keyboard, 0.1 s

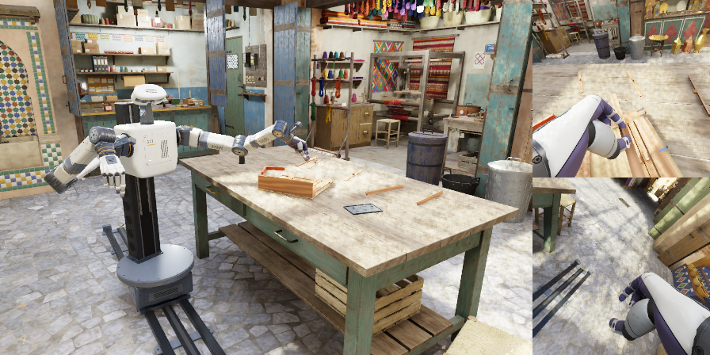R -542 426 1276, 0 100 0, 57 0 -82, 21, tips 15 22 125, 15 72 125, 7 43 75, -10 40 66, -21 39 59. L 216 449 1904, 43 87 -25, -51 0 -86, 6, tips 15 -31 124, 16 -59 126, 6 -44 64, -10 -42 57, -22 -41 52. Base. Camera 609, 0 28 96, 100 1 0

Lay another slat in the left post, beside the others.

R> x1 L> a4 f13 s5 x6
